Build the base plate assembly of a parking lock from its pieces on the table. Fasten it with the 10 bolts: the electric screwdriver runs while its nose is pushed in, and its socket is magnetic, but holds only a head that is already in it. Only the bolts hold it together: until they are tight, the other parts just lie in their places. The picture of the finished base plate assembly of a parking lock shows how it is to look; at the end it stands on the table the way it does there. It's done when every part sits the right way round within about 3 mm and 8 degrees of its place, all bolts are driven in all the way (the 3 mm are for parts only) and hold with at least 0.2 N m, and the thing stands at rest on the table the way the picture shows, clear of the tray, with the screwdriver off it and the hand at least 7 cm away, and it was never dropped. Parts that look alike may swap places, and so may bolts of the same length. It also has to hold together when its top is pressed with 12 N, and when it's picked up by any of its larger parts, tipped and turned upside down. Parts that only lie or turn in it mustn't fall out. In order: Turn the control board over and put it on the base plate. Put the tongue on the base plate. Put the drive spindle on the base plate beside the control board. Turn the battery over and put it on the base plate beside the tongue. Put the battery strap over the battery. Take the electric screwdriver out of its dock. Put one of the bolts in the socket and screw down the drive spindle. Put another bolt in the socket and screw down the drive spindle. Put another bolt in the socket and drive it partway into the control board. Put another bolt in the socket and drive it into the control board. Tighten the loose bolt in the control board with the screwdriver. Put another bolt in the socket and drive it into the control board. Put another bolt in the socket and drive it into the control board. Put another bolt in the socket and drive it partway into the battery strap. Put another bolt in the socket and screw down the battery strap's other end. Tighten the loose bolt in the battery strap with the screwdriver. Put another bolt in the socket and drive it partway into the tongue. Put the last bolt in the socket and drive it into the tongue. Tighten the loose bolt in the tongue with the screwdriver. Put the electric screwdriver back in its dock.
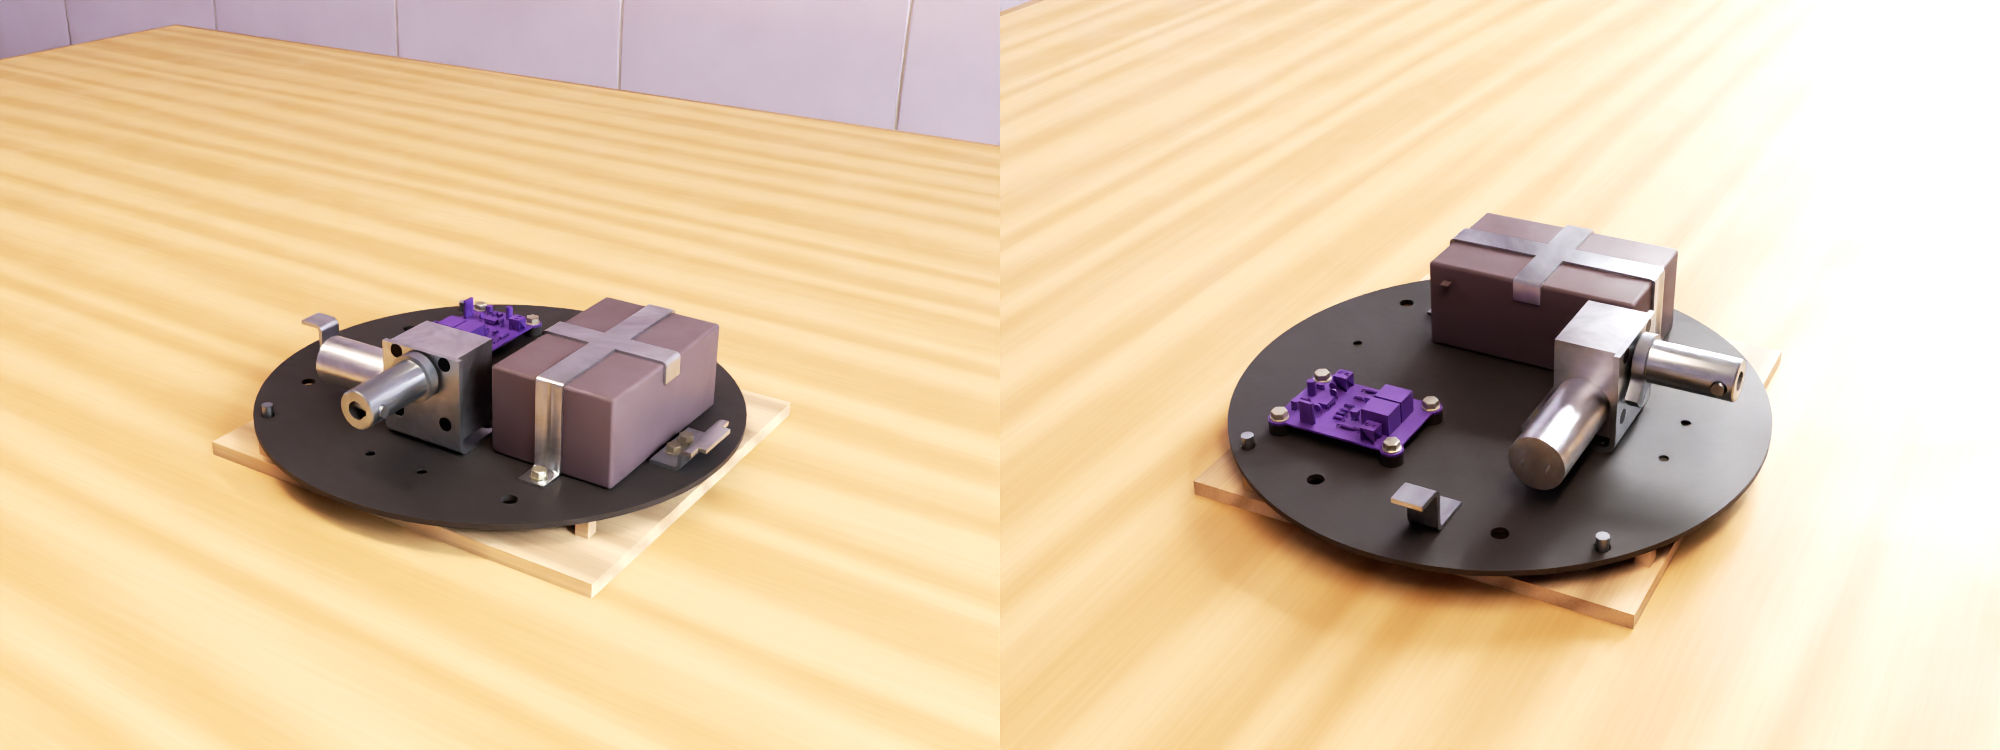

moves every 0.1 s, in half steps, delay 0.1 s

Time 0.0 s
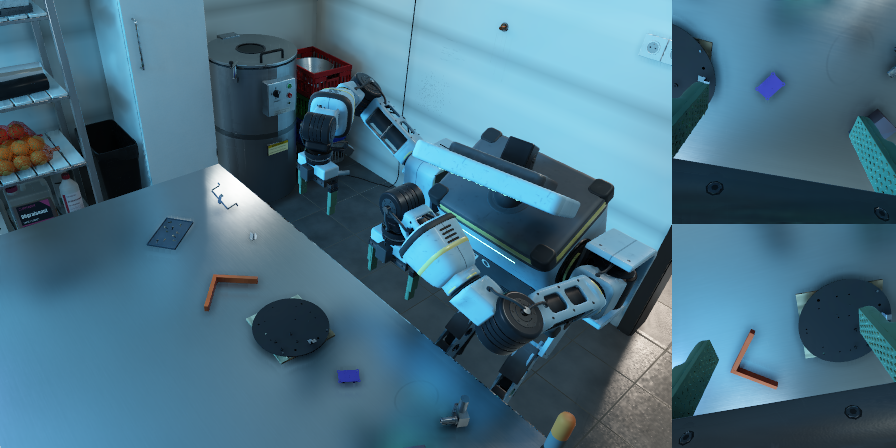C536 R499699543500600500564500423110e527652615 L544703473500600500564500423110e593680423

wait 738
R500498500 L500498500
R500486500e506484501 L500486500
R501470502e508464501 L501470502
R503454500498500501500e511446502 L501454502498500501500
R503446500e511432502 L501444502
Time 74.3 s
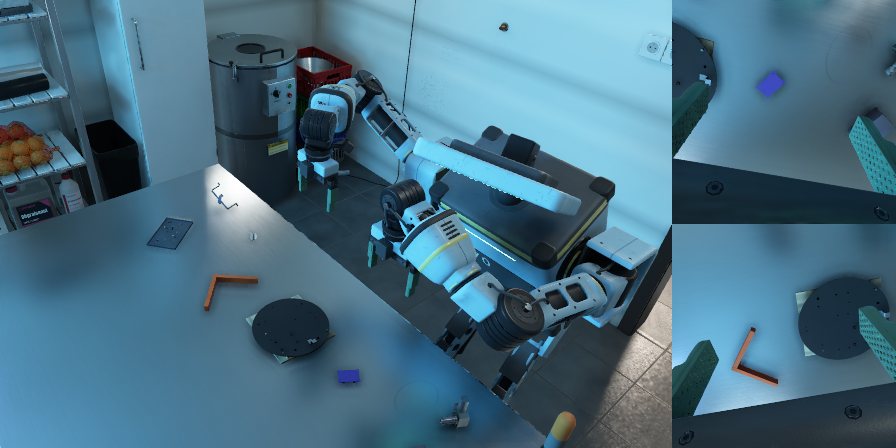C536 R499696543500600499564500423110e528649614 L544700473500600500564500423110e594677424

R500440500e510424500 L500440500
R498438501e507422500 L500440500
R500442500e506422501 L500444500
R500454500e501430502 L500454500
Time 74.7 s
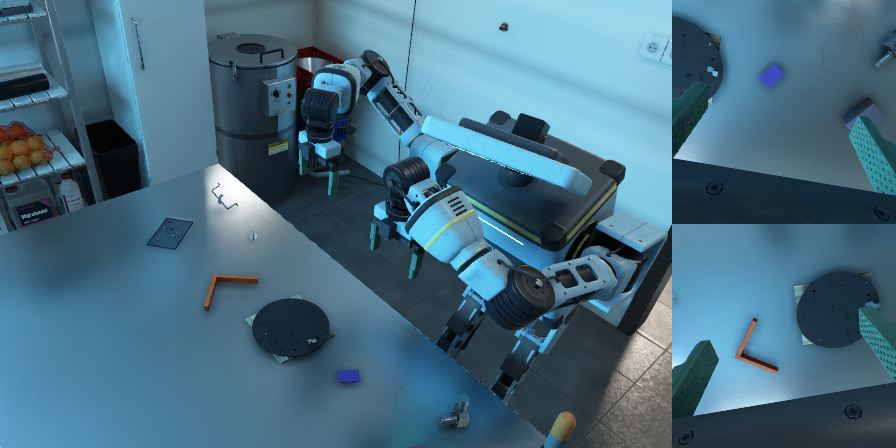C536 R499683543499600499564499423110e531634614 L544687473500600499564500423110e595664425

R499472498e496446501 L499472498e507480512
R499490498502500499500e490466500 L498490497502500499500
R496504498 L499504498e501508504
hold
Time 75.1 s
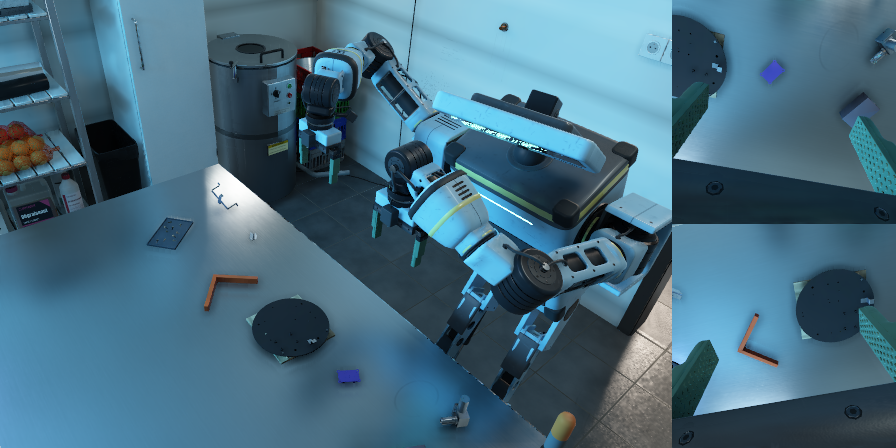C536 R499676543500600499564500423110e532623613 L544680473500600500564500423110e597657427

R501502502 L500504500
hold
hold
hold
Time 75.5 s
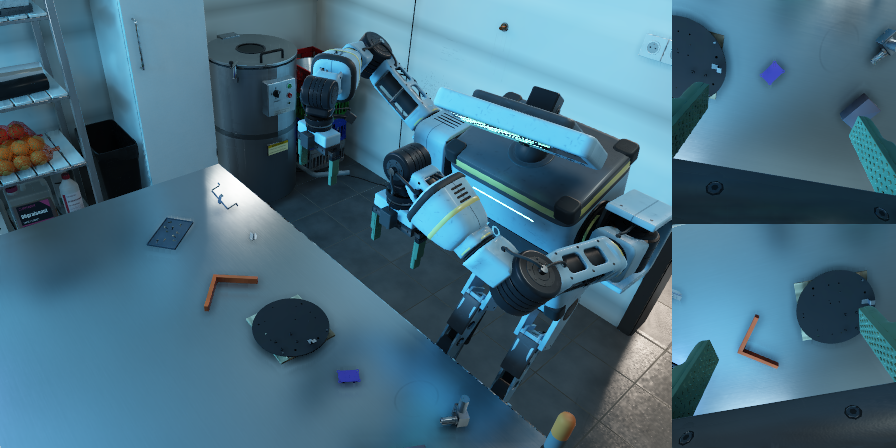C536 R499676543500600500564500423110e531623613 L544681473500600500564500423110e597658428

hold
hold
R500498503
R496500505
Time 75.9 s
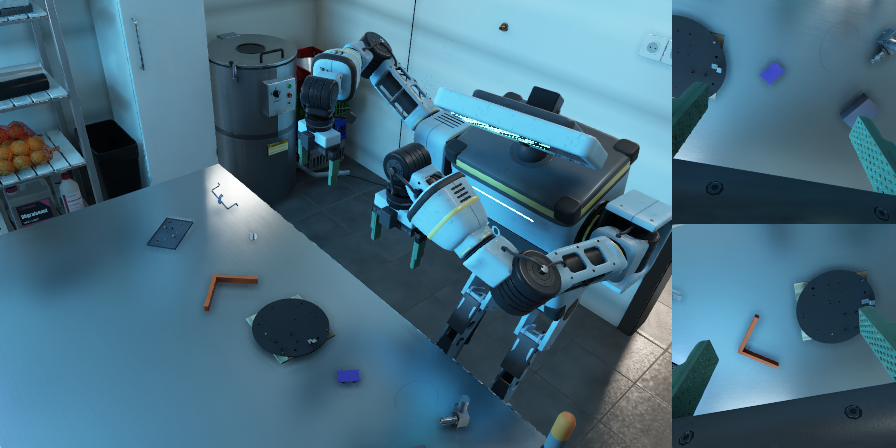C536 R499676543500600500564500423110e531623613 L544681473500600500564500423110e597658428

R496502511497502500500
R494502515496504498500e504512519
R491504522495504496500
R491508524493504498500
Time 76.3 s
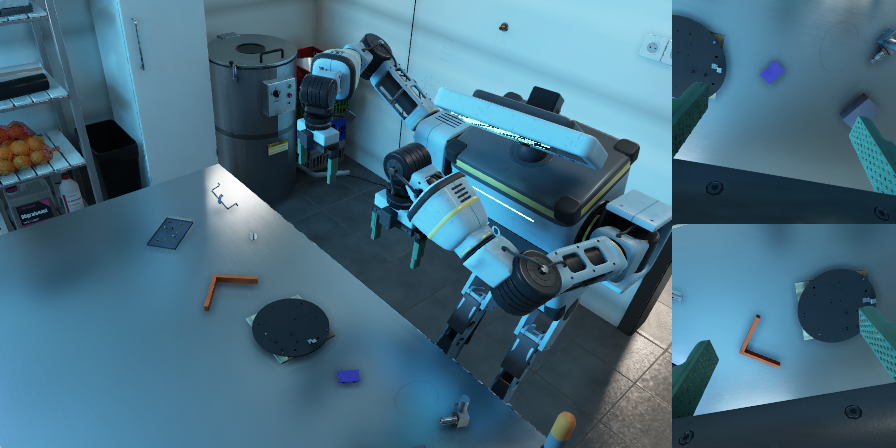C536 R498677545501600498563498422110e531625615 L544681473500600500564500423110e597658428

R490512527492504496500e506530531
R490514530491504494500
R492518529491504494500
R492524526490502493500e501550532
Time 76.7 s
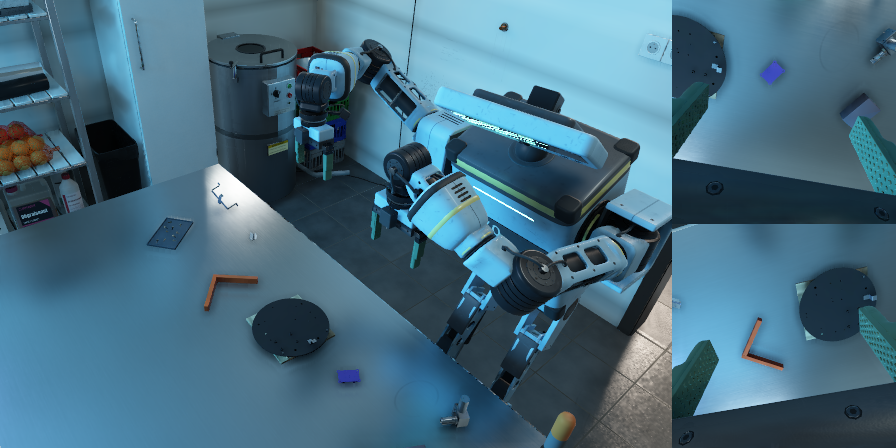C536 R496679550503600493561492421110e532632622 L544681473500600500564500423110e597658428

R492528523488500491500
R495532516487500492500
R497538510486498491500
R500542500487494490500
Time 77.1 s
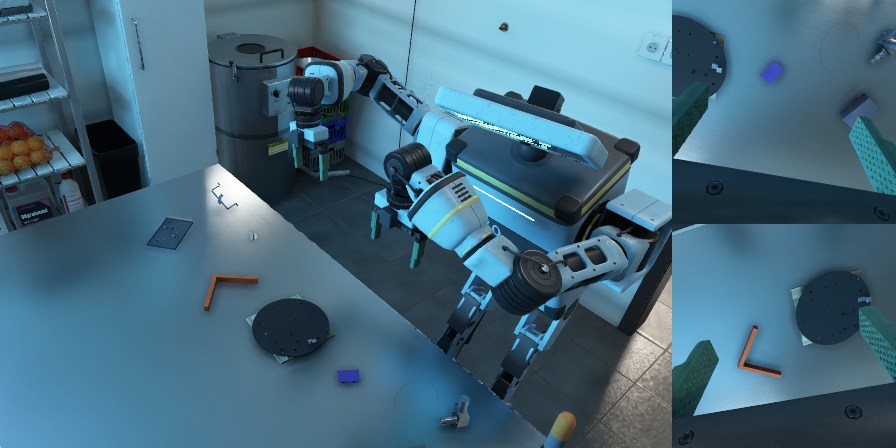C536 R495685556509598482559480422110e532645628 L544681473500600500564500423110e597658428

R502544489487490490500e486566501
R506544475487486490500e480574493
R511544464487484490500e474578482
R510538457488484491500e474572475 L500498500e500498500
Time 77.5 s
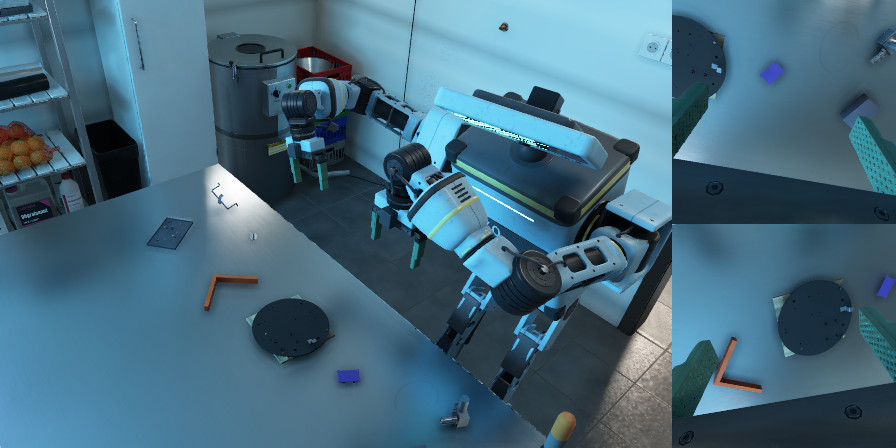C536 R495693554517595474562469427110e528661629 L544681473500600500564500423110e597658427

R509532456491488492500e470560467
R503520450496492495500e468544461
R503532455504498492500e469538458
R497506462506504498500e476516465
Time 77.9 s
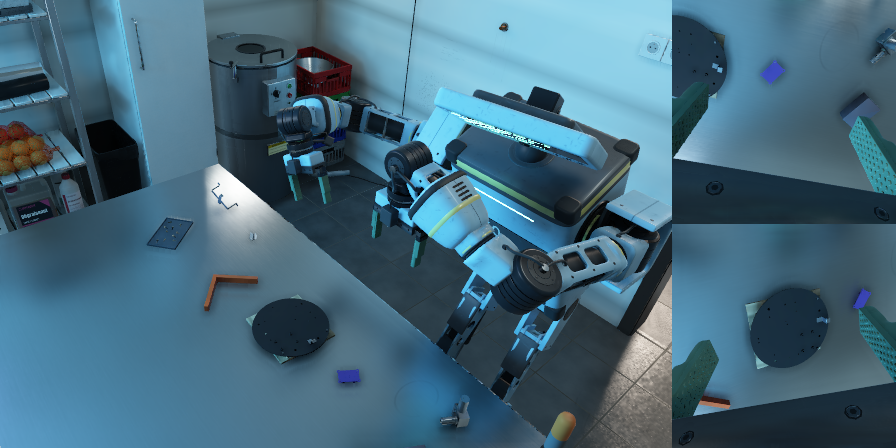C536 R497701545527591469566460436110e522674623 L544681473501600500564500423110e597659428

R501508464507504500500e475512464
R499504463506502501500e474508462
R498498461507500502500e474502462
R498494461510500503500e474494459
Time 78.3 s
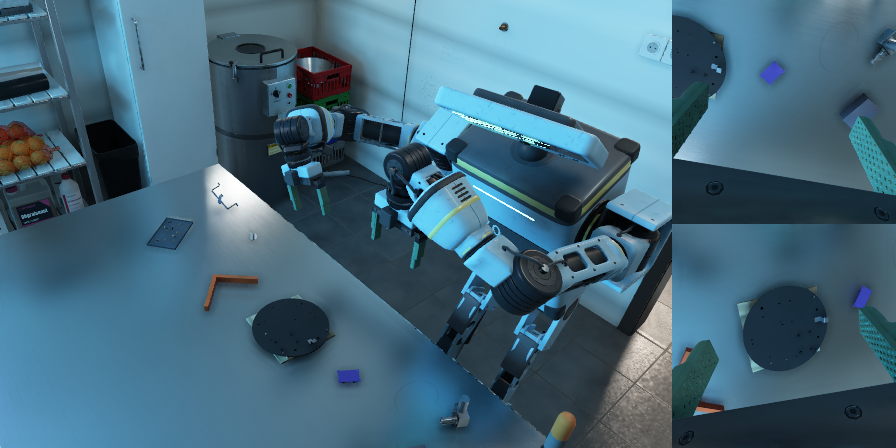C536 R497703536527593473564462433110e517677615 L544681473500600500564500423110e597658427

R499494463511502504500e476488458
R498490464510502507500e478484461
R499488466509500508500e479482463
R497486470510500510500e482480463
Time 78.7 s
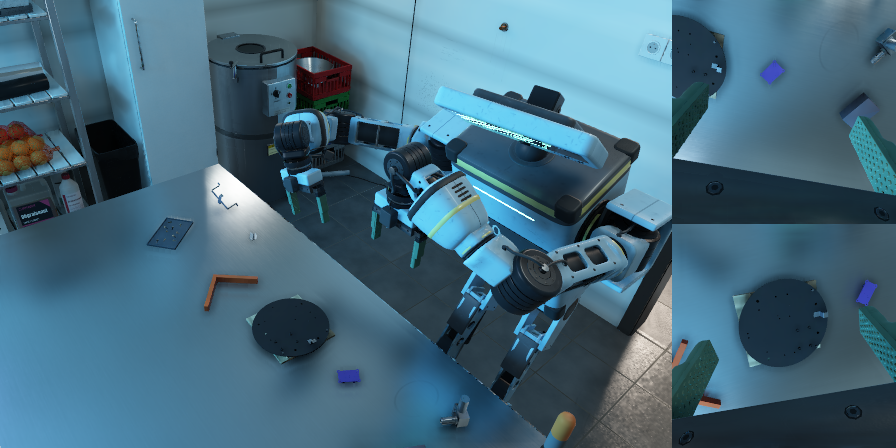C536 R496701528523595480565470430110e511675606 L544680473500600500564500423110e597658428

R497484472511502512500e483476465
R496484475511502512500e486472468
R496484478510502510500e487474470
R493480480508502511500e492470473
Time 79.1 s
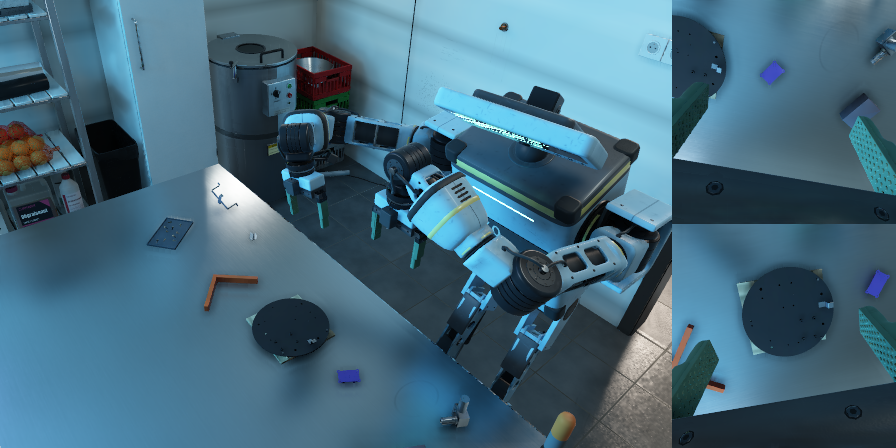C536 R495698522516598488566481428110e508670598 L544681473501600500564500423110e597659427

R495484484508504511500
R495482486508504511500e494472479
R496490491509502508500
R494484492507502510500e496476485
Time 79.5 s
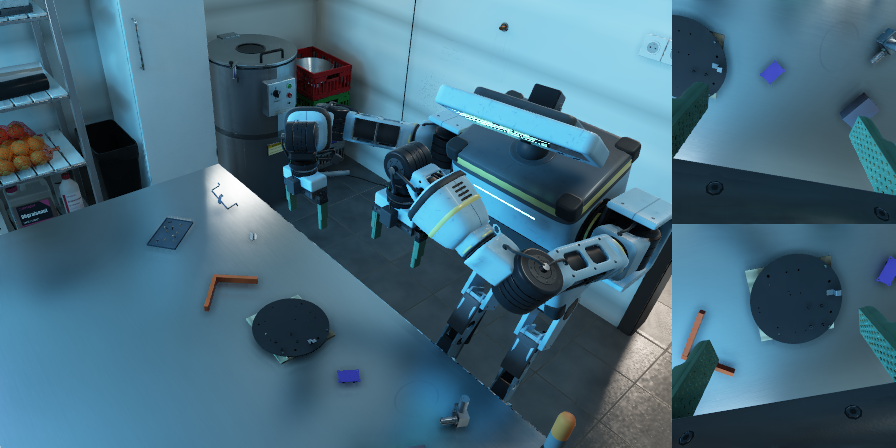C536 R494694518508600495565491425110e506664593 L544681473500600500564500423110e597658428

R495484494504502509500
R496490495503502508500
R496492495e501486494
R498496497501502502500
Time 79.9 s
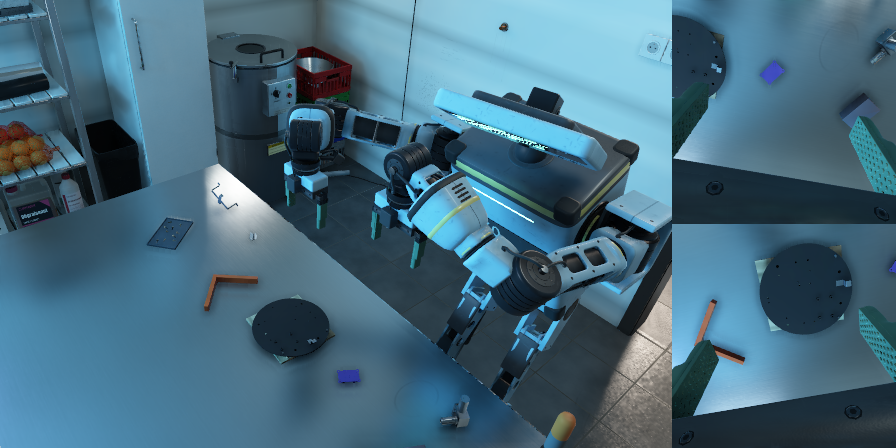C536 R493691517501600499565498424110e505660590 L544680473500600500564500423110e597658428

hold
hold
hold
hold
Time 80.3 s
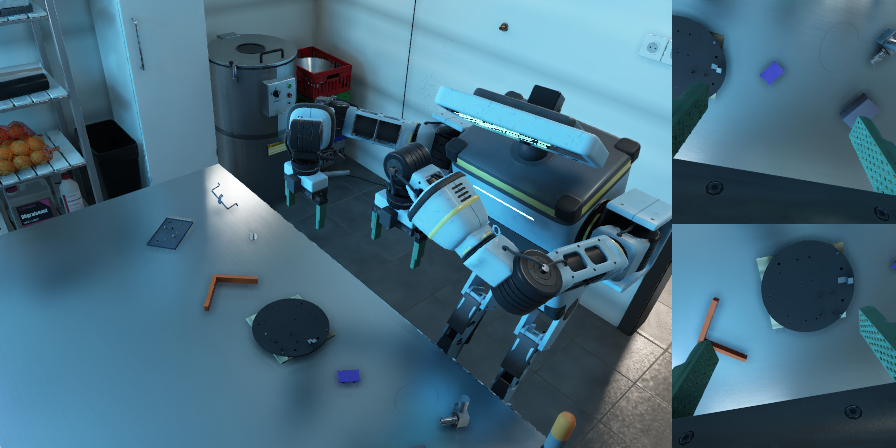C536 R493691516500600499564499423110e505659589 L544681473500600500564500423110e597658428

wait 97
R502502499 L499506498
R504510495 L495516496500504503500
R506520488 L492536493498508504460e509502486
R508532481 L489558488499512506460e516496475
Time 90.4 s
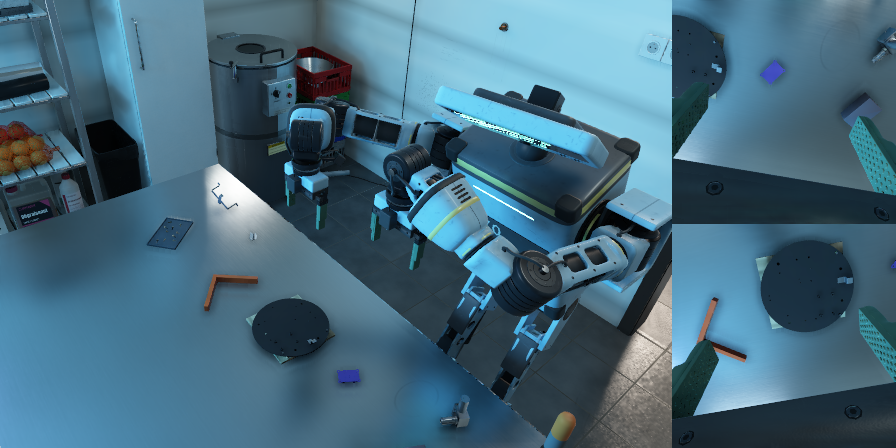C536 R493691516500600499564499423110e505659589 L543681473500600500564500423110e597659427

R510538477 L485576486498518507460e520500473
R512542476 L481592482497520510462
R510534480 L480596483497522510500e512542479
R506528485 L480600483499522508500
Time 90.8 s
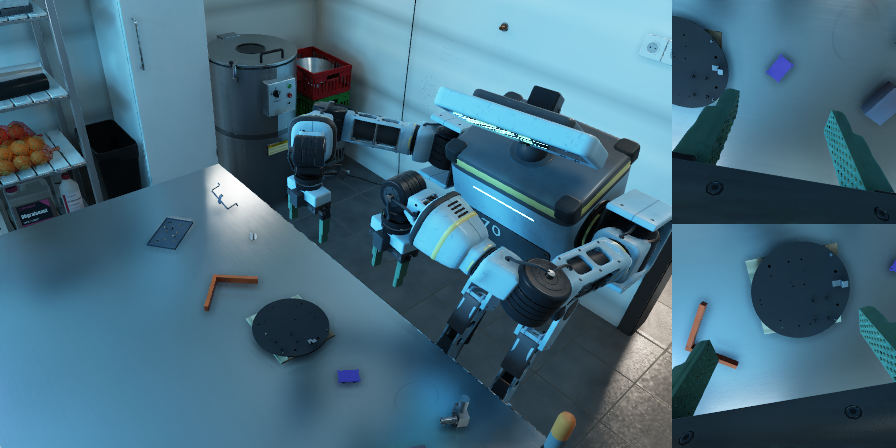C536 R495699512500600499564499423110e504662586 L540698469494600498554502416060e600661422

R501514492 L478598481497522510500
R501504494 L478598481496522511500
L478600481496520511500
R500502500 L480598483494520509500
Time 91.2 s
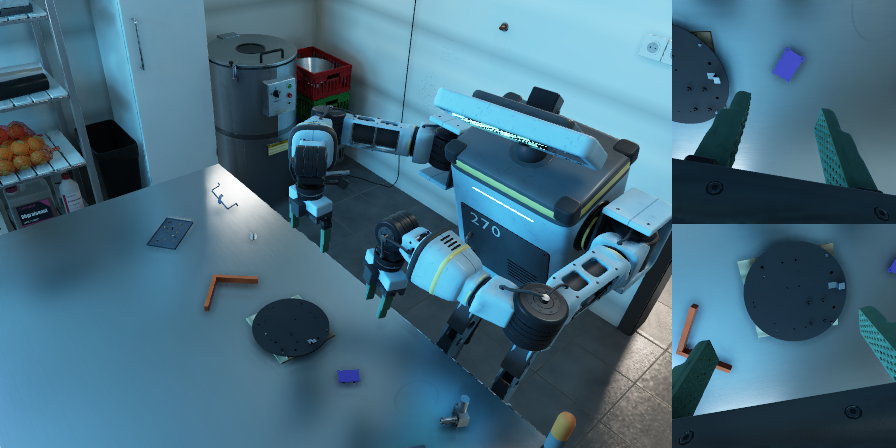C536 R496703509500600499564499423110e504664585 L535720466487599498538503408051e602672419

L481600482494522509500
L478600481494522509500
L480594483494520509500
L482582489494518509500
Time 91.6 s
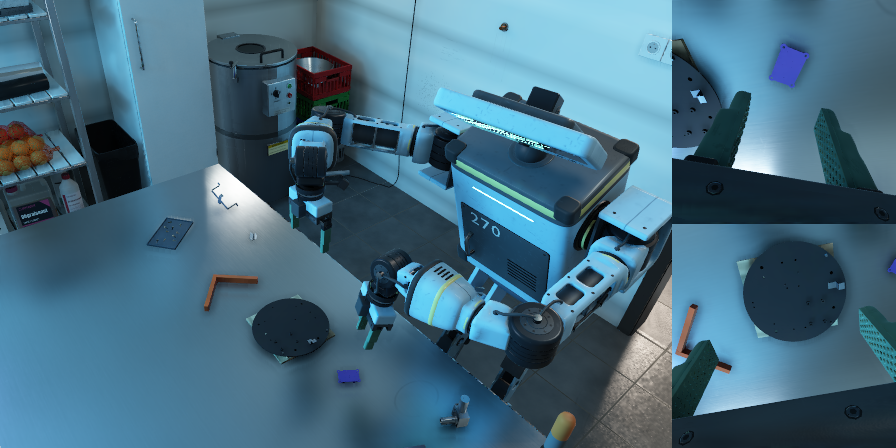C536 R496703509500600499564499423110e504664585 L531742461480598497523501403051e605684419

L486564491496514508500
L491544494498510504500
L495524496
L497510500498502501500
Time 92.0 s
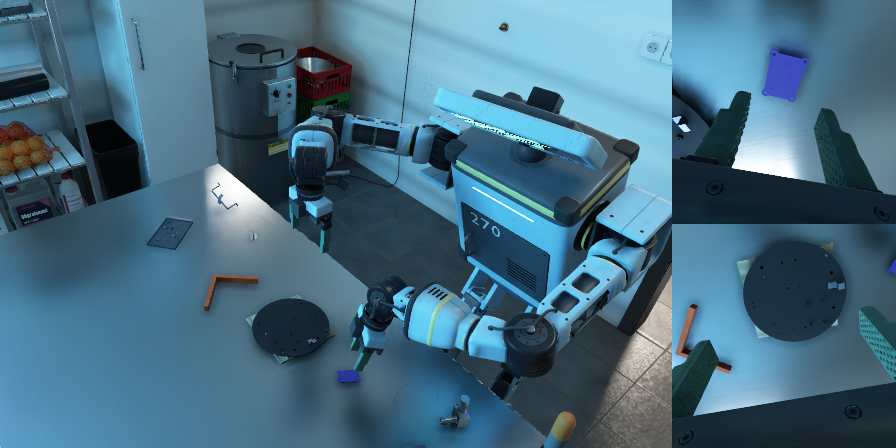C536 R496703509500600499564499423110e504664585 L527756459475597496512499401051e606692420

L500502500
hold
hold
hold
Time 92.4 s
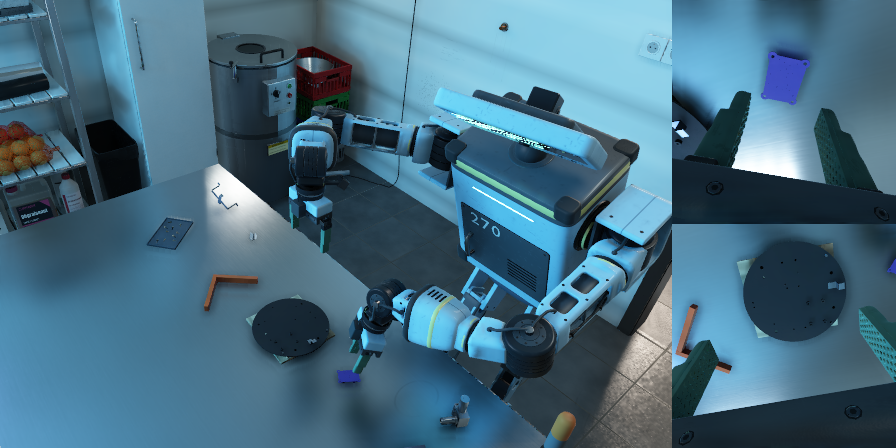C536 R496703509500600499564499423110e504664585 L527757459474597496511499401051e606693421

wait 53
L498506501
L496518501
L493534500
L492548499503500500500e498518517
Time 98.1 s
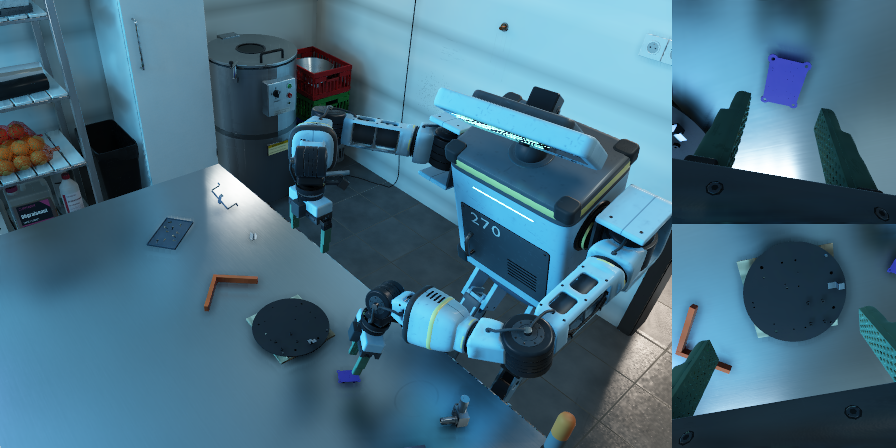C536 R496703509500600499564499423110e504664585 L527760459474597496511499401051e605693421

L492552499
L490542500
L493532500
L493516498
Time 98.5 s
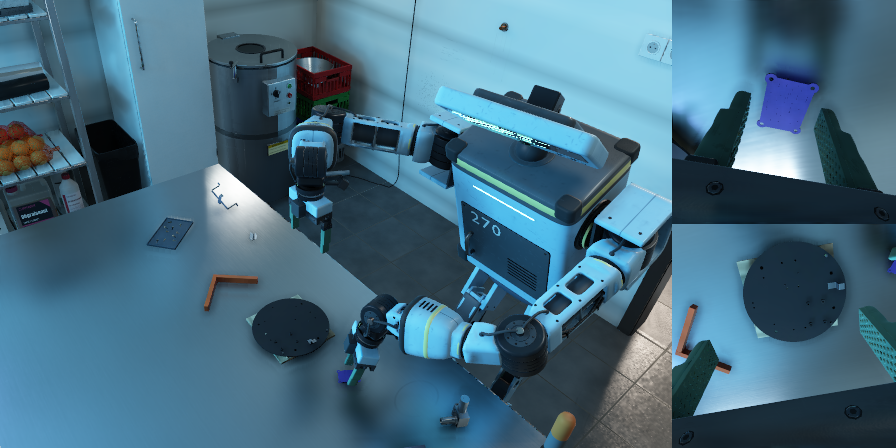C536 R496704509501600499564499423110e504663585 L525770459475597497511500401051e605698425

R500498500 L497508500
hold
L500500500
L500500500500500500497
hold
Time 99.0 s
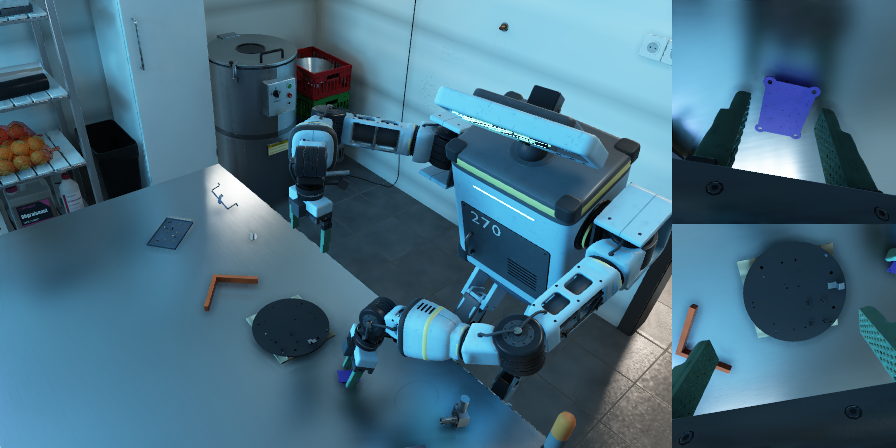C536 R496703509500600499564499423110e504663585 L524771459474597497511500401051e605699427

L500500500500500500497
hold
L500500500500500500497
hold
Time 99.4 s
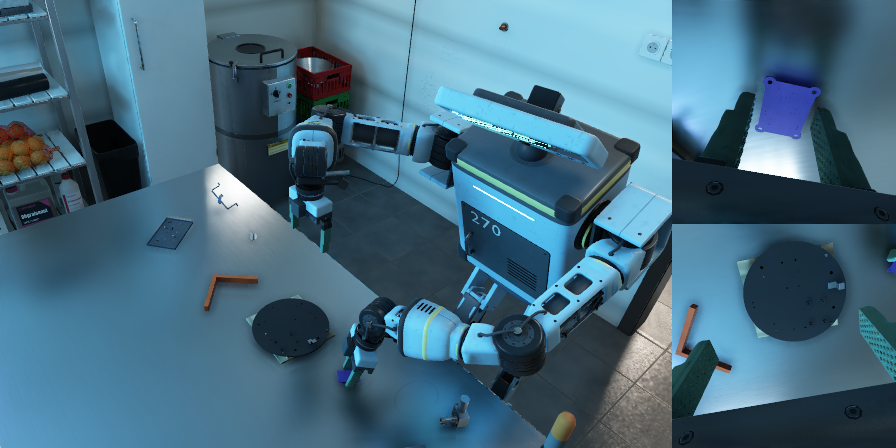C536 R496703509500600499564499423110e504663585 L524772459474597497511500401045e605699427

L500500500500500500497
hold
L500500500500500500497
hold
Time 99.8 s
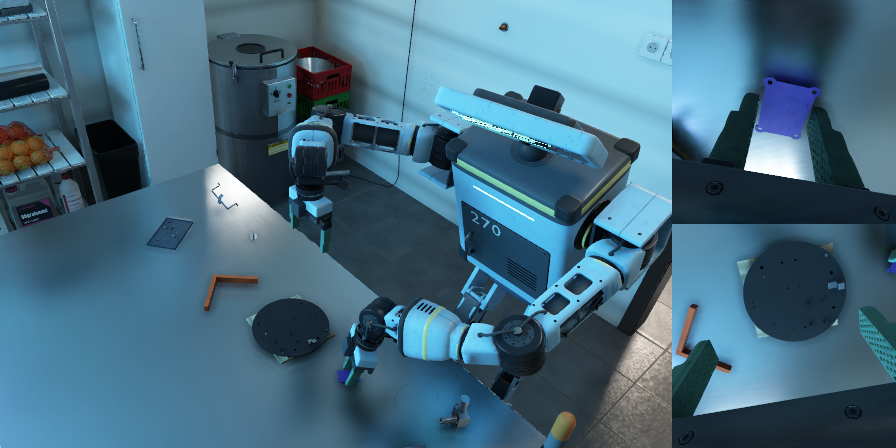C536 R496703509500600499564499423110e504663585 L524772459474597497511500401039e605699427

L500500500500500500497
hold
L500500500500500500497
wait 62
L500498500
L500492500
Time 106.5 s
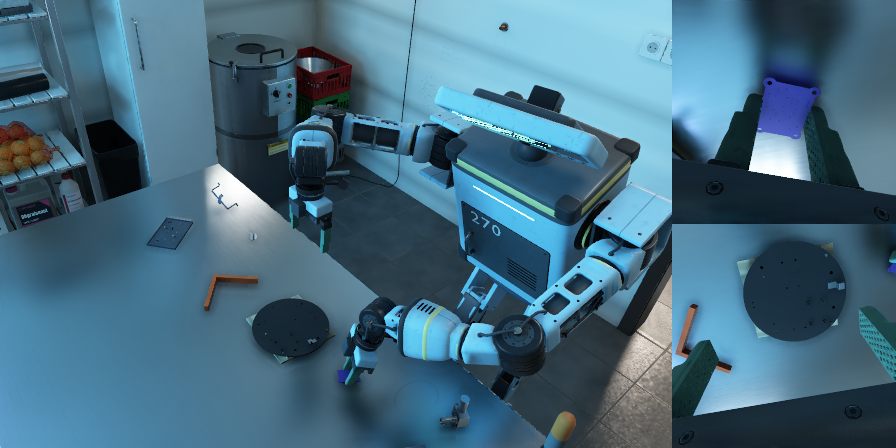C536 R496703509500600499564499423110e504663585 L524772459474597497511500401034e605699427

L500480500
L500464500
R503500498499496498500 L501448502500502500500
R507500490495490494500 L504434499498506501500
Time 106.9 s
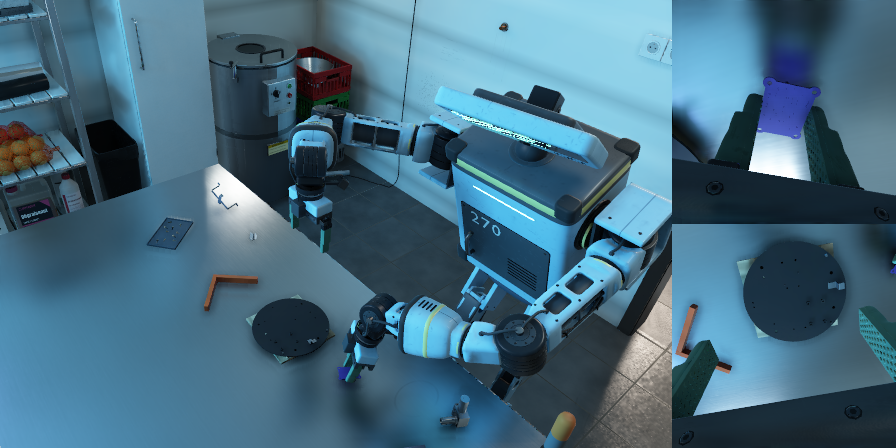C536 R496703509500600499564499423110e504663585 L524767459474597497511500401034e605697425

R516504478488478487460 L508428497501520504500e509460466
R528508467477466480460 L511430494500538507500
R537510457468456471466 L515436494500556513500
R543510450462450469500e500524500 L519442496499572518500
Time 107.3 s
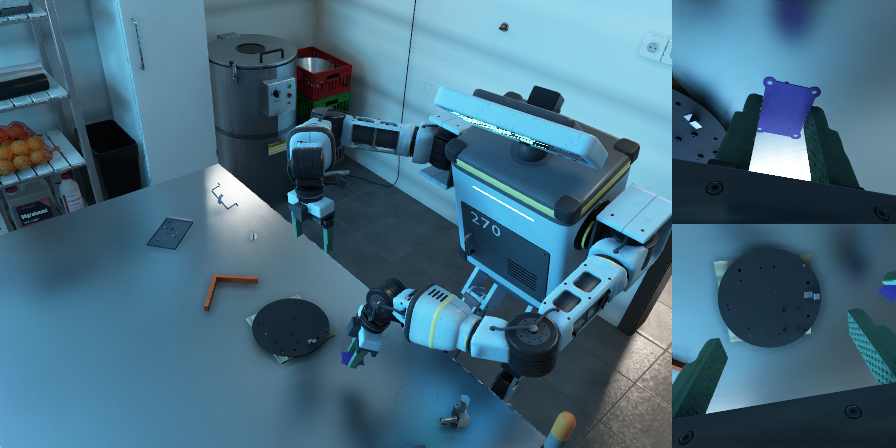C536 R499704506508599493572489432095e504665585 L525754459472596500500500400034e607689418

R543510447456448468500 L524446495497582522500
R543506447451448472500 L525446494495584526500
R546506448446450475500 L525446494494582532500e557482452
R546506448442454476500 L525444494492580536500
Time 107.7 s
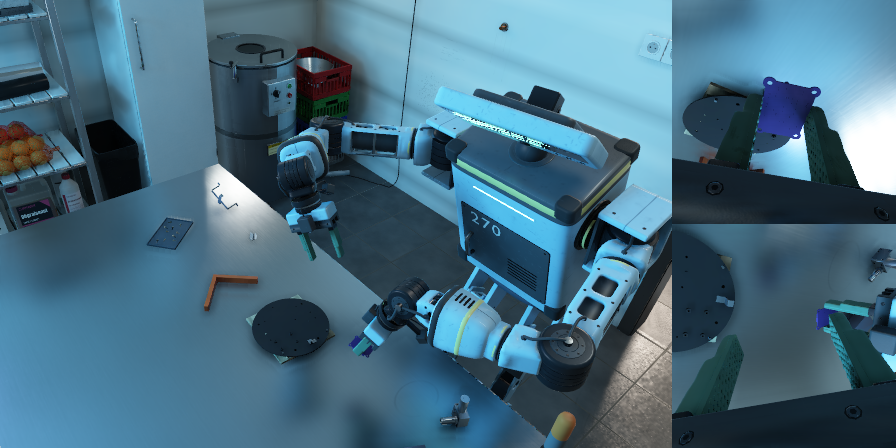C536 R509706494540587470585453477068e504672584 L530740457461590519442492419034e618685407

R546506448439458479500 L525444494489578541500
R544504449434462482500 L525444494487574542500
R543506450431466485500e512560486 L525446494485572546500
R543504450429472486500 L524444495484570552500
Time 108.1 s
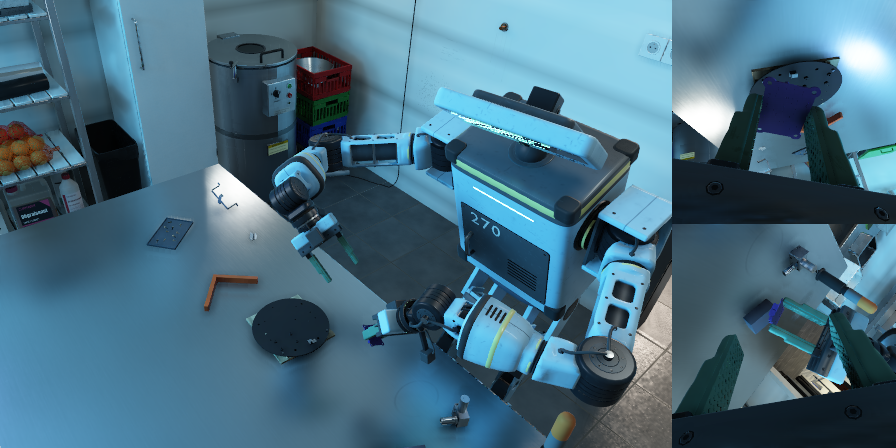C536 R519707482564560453576442529068e505685581 L536728456452579538413465465034e630683399

R541500449428476487500 L525444494482568556500
R540502450426482488500 L528444491481564557500
R538500451424486489500 L526444491482558559500
R535502453424492489500e540582457 L524450495484550555500
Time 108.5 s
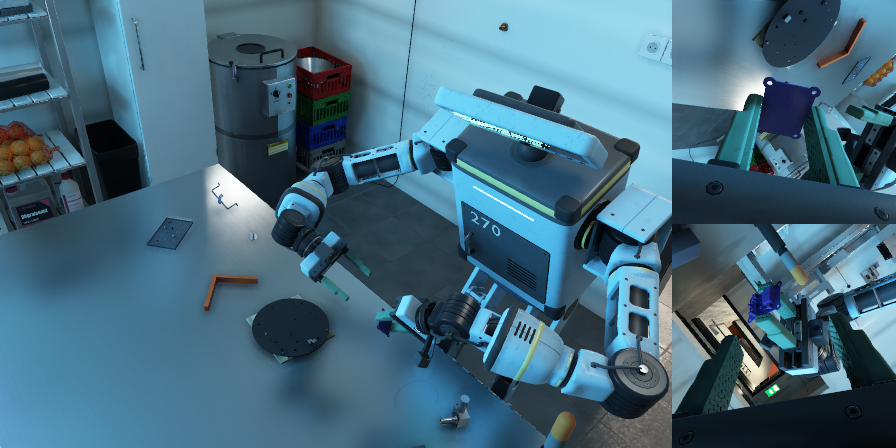C536 R528708471578525443562463569068e509701575 L542715454446564555430430513034e642685394

R533502458427498490500e551588451 L518460497487538545500
R528502464434502492500 L512474496490526530500
R521502472447504493500 L507486500495516516500
R514498479464504495500e542544463
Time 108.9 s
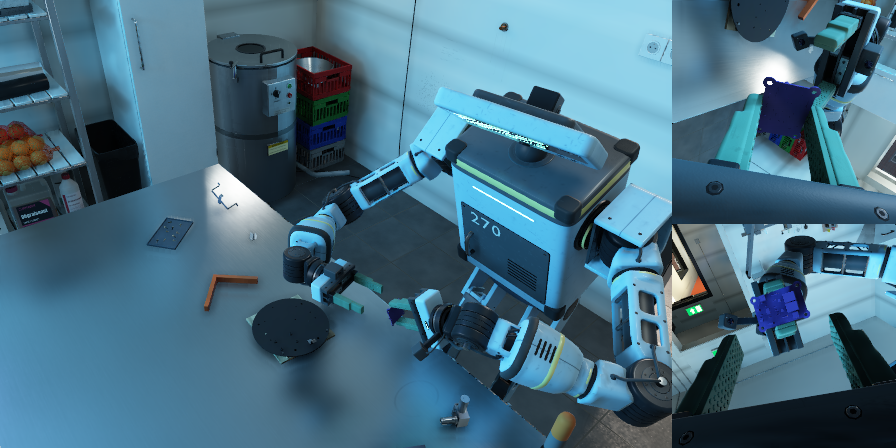C536 R534708462580488442559500581068e520719565 L546706453445552565463415537034e649690394

R510500490480502497500 L500500500501500502500
R505502496
hold
R500500500500500500500
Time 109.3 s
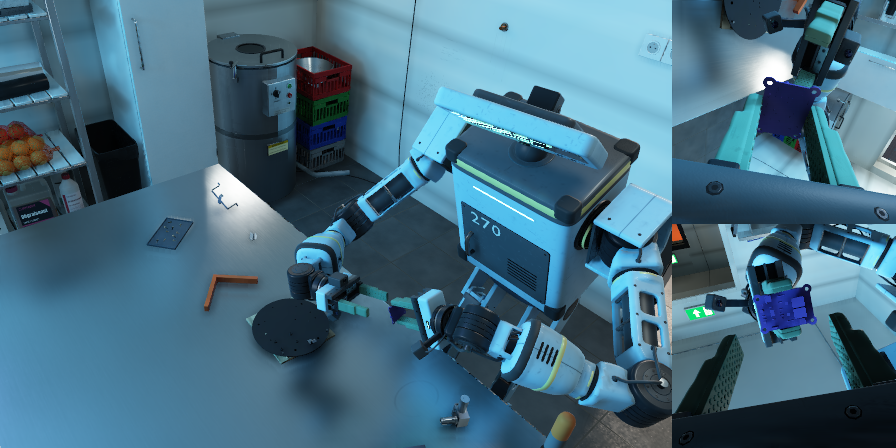C536 R537708459579475444560513579068e526725560 L546706453445550566467414538034e649690394

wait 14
R505498496
R513496490
R524494485499498498500
R534492479
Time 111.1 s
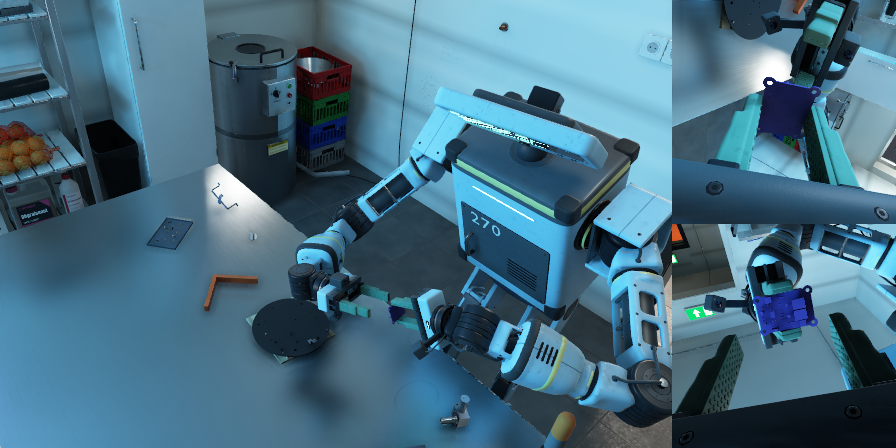C536 R538708458579475444560513579068e526725559 L546706453445550566467414538034e649690394

R536490478
R533490480500498497500
R522492486
R513498490500500500500
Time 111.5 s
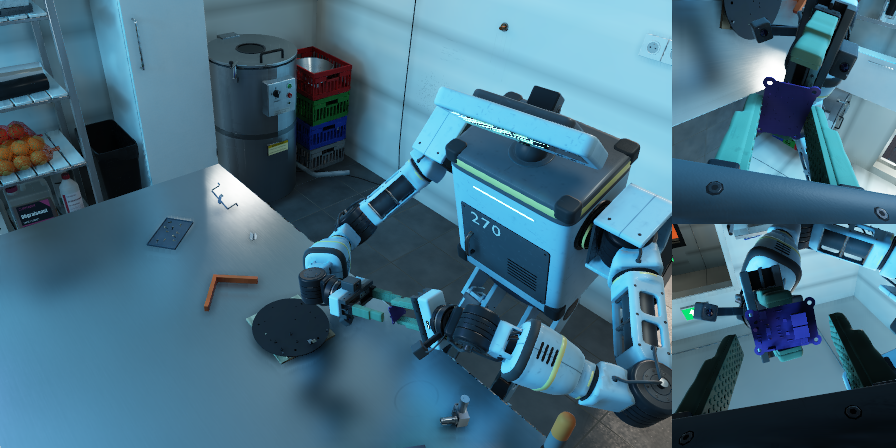C536 R545705454579474445559513580068e528727556 L546706453445550566467414538034e649690394

hold
R502500499
R500500500500500500497
hold
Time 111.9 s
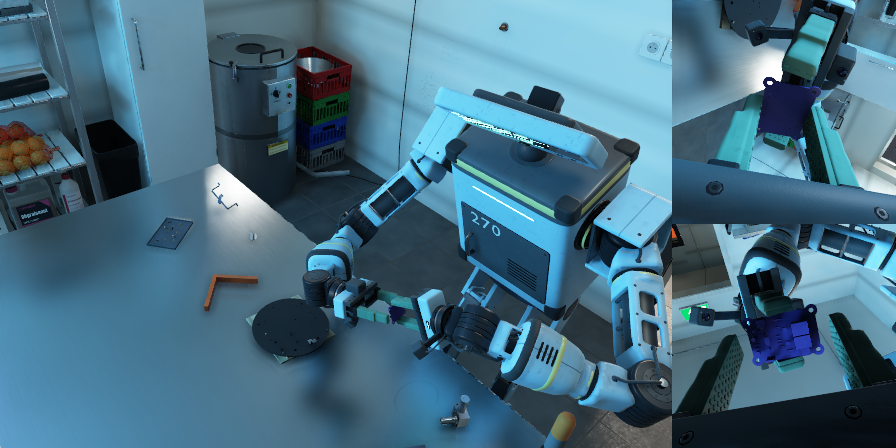C536 R547705453579474445559513580068e529727555 L546706453445550566467414538034e649690394

R500500500500500500497
hold
R500500500500500500497
hold
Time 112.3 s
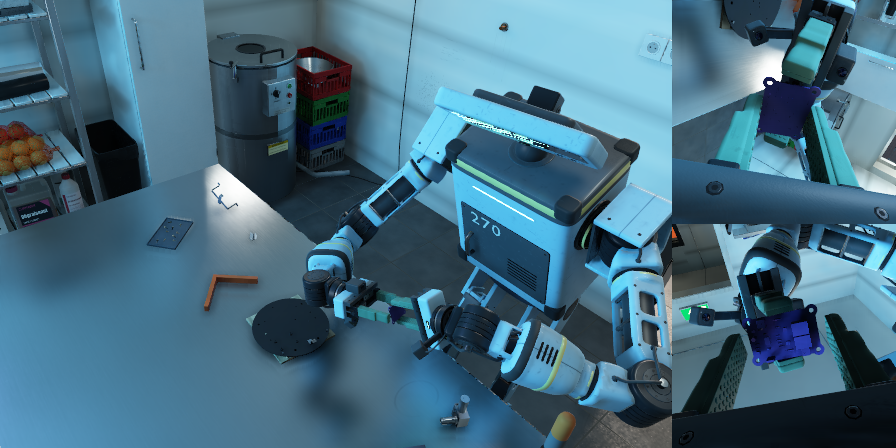C536 R547705452579474445559513580062e529727555 L546706453445550566467414538034e649690394

R500500500500500500497
hold
R500500500500500500497
hold
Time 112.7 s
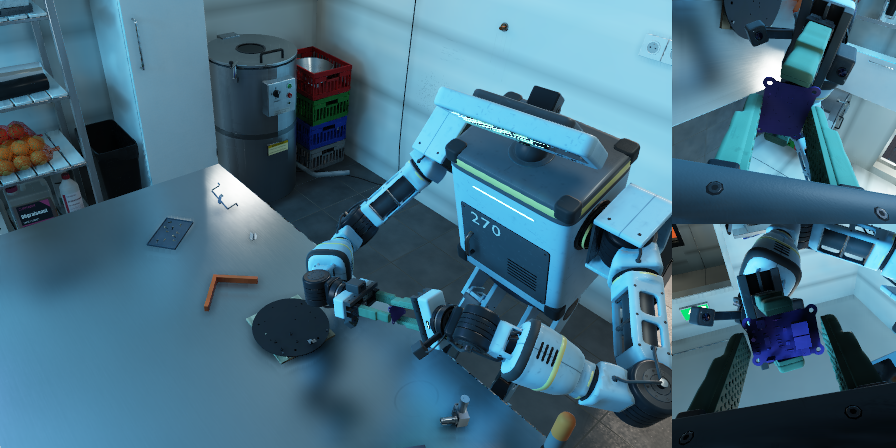C536 R547705452579474445559513580056e529727555 L546706453445550566467414538034e649690394

R500500500500500500497
hold
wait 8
L500500500500500500517
hold
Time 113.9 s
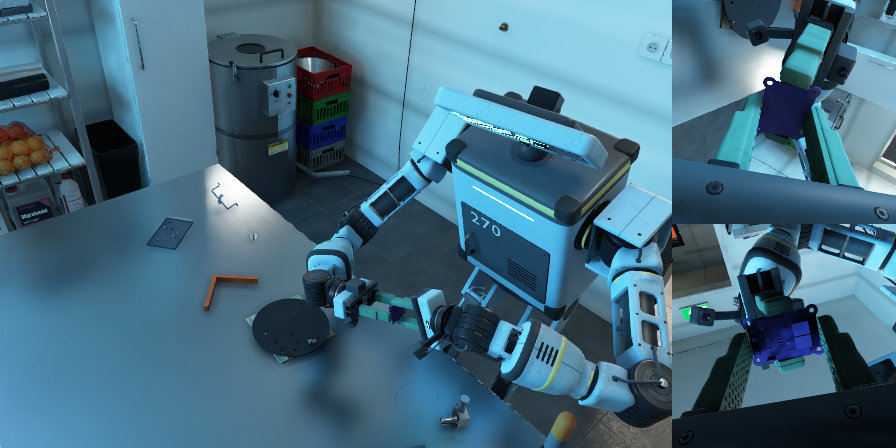C536 R547705452579474445559513580052e529727555 L546706453445550566467414538034e649690394

hold
hold
L504496495
L510490487
L521480474e526482491
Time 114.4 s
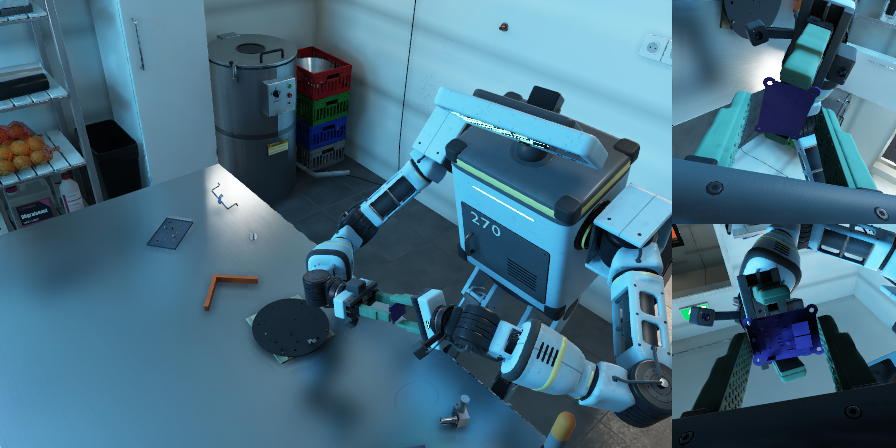C536 R547705453579474445559513580052e529727555 L546705453445550566467414538051e650690394

L532470463
L534468462
L526476471
L515486484
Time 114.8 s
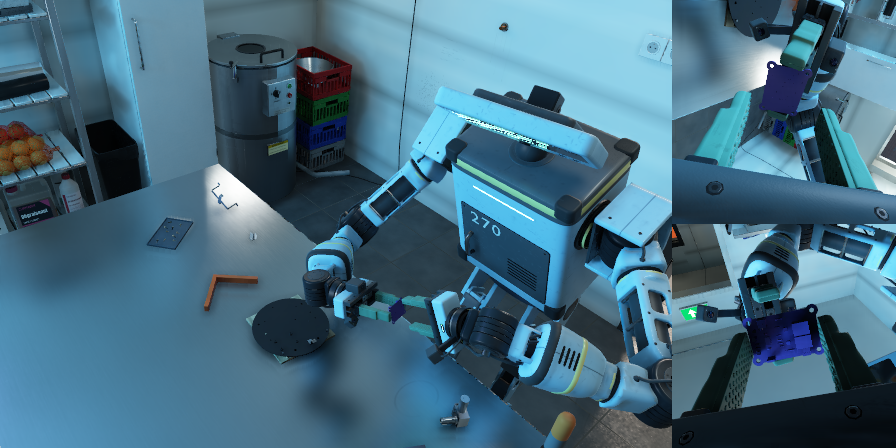C536 R547705452579474445559513580052e529727555 L552700446444550566467414538051e656687392

L507494492
hold
hold
hold
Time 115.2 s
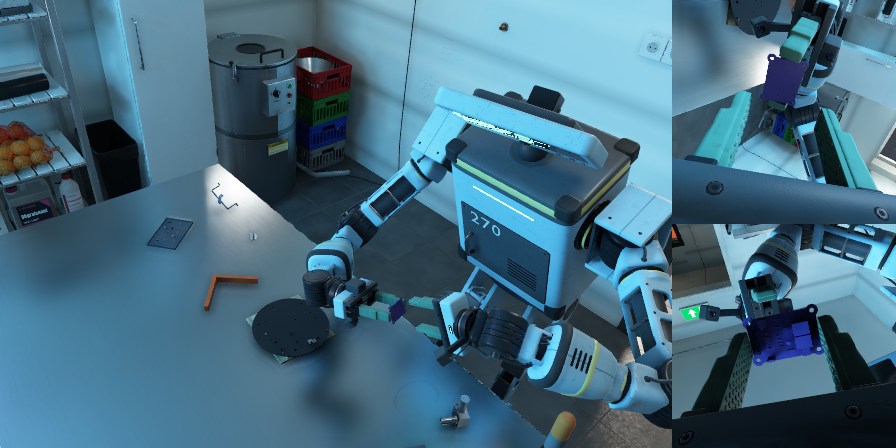C536 R547705453579474445559513580052e529727555 L554698444445550566467414538051e659686391

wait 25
R498502501502500503500
R492508503508500507500
R482518509515498514500
R470532513527496522500
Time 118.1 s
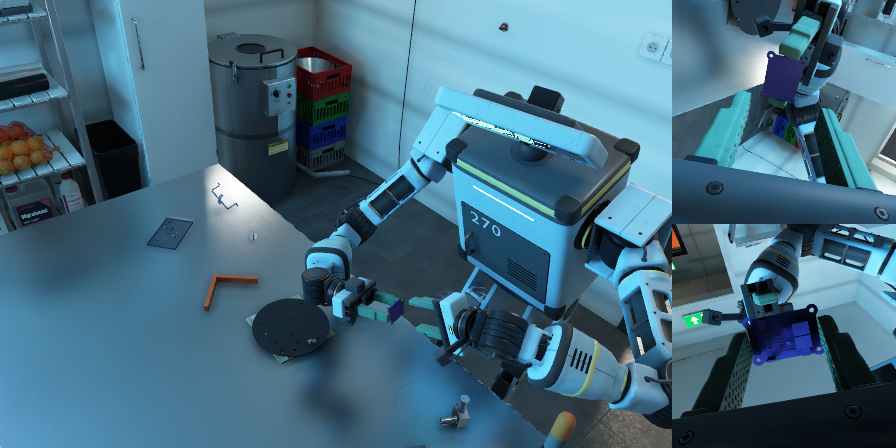C536 R546706453580477445559512580052e528726556 L554698444445550566467414538051e659686391

R458542517537496532500
R450548523543496537500e445434517
R442550526546496541500
R439554529547498542500
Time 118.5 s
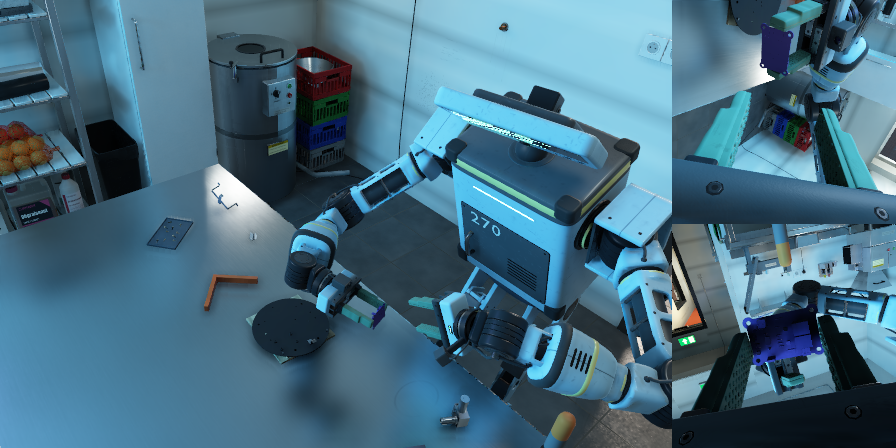C536 R536716457583514446554502584052e518716559 L554698444445550566467414538051e659686391

R439554529547500542500 L500500500
R437552530547502545500
R436548531545504546500e472440493
R436548531544506545500
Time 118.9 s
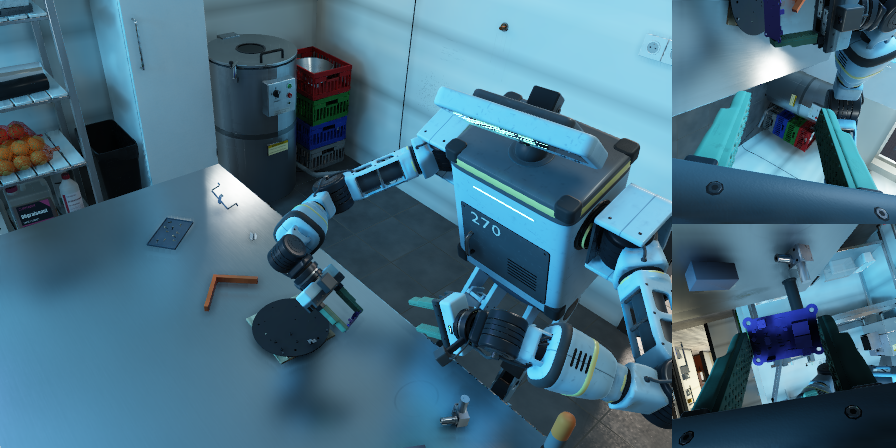C536 R524726463573552456555491583052e511703559 L554698444445550566467414538051e659686391

R433548531544506545500
R431546532543508547500
R432544533542510549500
R434542535539510548500
